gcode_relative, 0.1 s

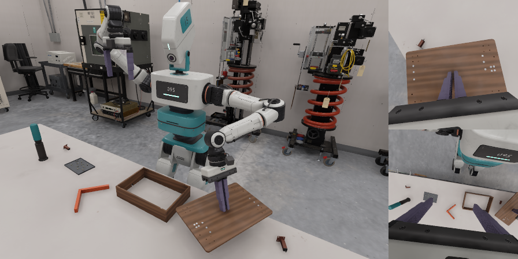R 337 -160 509, 0 0 -100, 0 100 0, 128. L 464 458 112, 16 31 -94, 88 -47 0, 7. Base. Camera 1057 635 687, -81 -43 -40, -49 87 4

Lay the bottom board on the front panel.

T2 G91 G1 X2.5 Y-19.4 Z-0.8 A0.0 B0.1 C-3.4 S0.0
